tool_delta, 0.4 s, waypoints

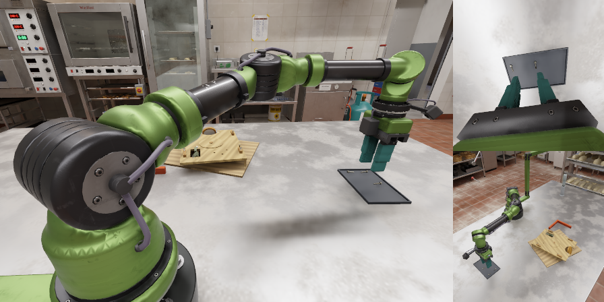R 365 256 469, 0 100 1, 3 1 -100, 36. Camera 314, -1 43 90, 100 1 0

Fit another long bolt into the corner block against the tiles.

R514519518499500504500
